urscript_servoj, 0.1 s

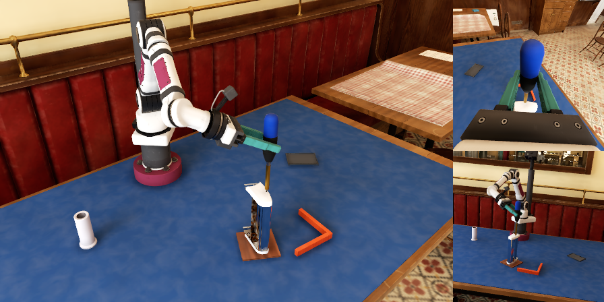R joints 65 29 89 44 87 41, 388 -323 331, 86 28 -43, 31 -95 0, 34. Camera 354 -1134 804, -8 85 -52, 100 9 0
servoj([1.1415, 0.4979, 1.5560, 0.7715, 1.5198, 0.7239])
rq_move(146)

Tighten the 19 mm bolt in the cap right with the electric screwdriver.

servoj([1.1413, 0.5015, 1.5612, 0.7754, 1.5151, 0.7176])
rq_move(254)
